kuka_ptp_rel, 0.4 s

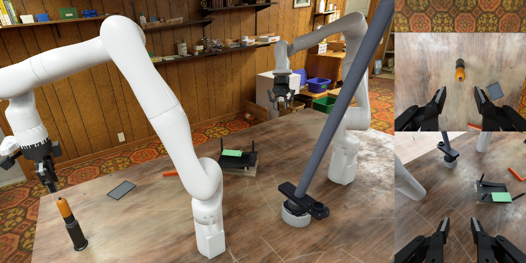R joints -46 44 -63 90 5 89 117, 388 -283 261, -44 44 -78, 71 71 0, 40. L joints -43 23 25 82 -10 76 158, 301 731 289, 0 0 -100, 100 0 0, 52. Camera -446 567 708, 82 -37 -44, -45 -89 -9

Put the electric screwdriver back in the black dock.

END
